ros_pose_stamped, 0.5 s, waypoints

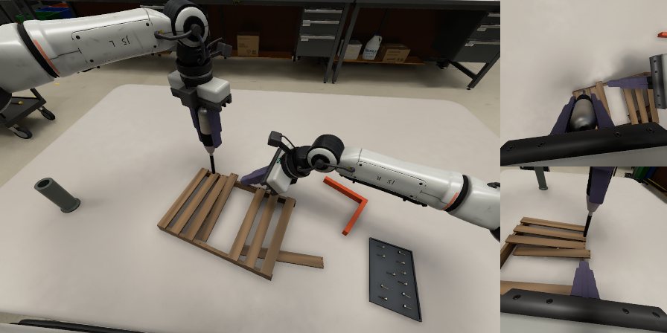R 511 61 41, 23 66 -72, 95 -31 2, 0. L 545 160 162, 4 0 -100, -40 -92 -2, 36. Base. Head 6 48. Camera 146 9 510, 67 7 -74, 11 -99 0
right_pose: {position: {x: 0.5108, y: 0.0611, z: 0.0413}, orientation: {x: -0.749, y: -0.547, z: -0.307, w: 0.214}}
right_gripper: {position: 0.0000}
left_pose: {position: {x: 0.5454, y: 0.1603, z: 0.1617}, orientation: {x: -0.979, y: 0.205, z: -0.019, w: 0.005}}
left_gripper: {position: 0.0358}
base: {forward: 0.0000, left: 0.0000, turn_left: 0.000}
head: {pan: 0.111, tilt: 0.838}

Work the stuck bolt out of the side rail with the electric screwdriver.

right_pose: {position: {x: 0.5075, y: 0.0569, z: 0.0246}, orientation: {x: -0.755, y: -0.550, z: -0.290, w: 0.209}}
left_pose: {position: {x: 0.5459, y: 0.1579, z: 0.1567}, orientation: {x: -0.978, y: 0.205, z: -0.020, w: -0.002}}
left_gripper: {position: 0.0005}
base: {forward: 0.0001, left: 0.0001, turn_left: 0.000}
